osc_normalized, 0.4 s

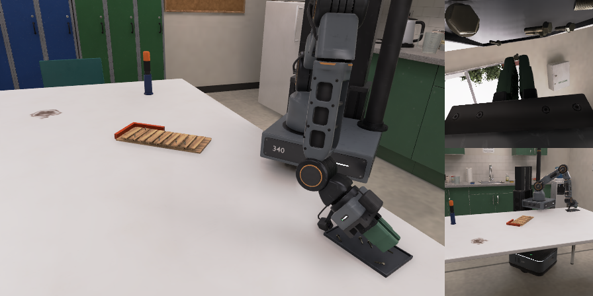R 407 262 47, 16 85 -50, -98 18 0, 6. Base. Camera 1028 218 469, -81 -43 -41, -48 88 3

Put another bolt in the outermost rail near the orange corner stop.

[-0.063, -0.296, 0.042, -0.100, 0.083, -0.080, 1.00, 0.000, 0.000, 0.000]
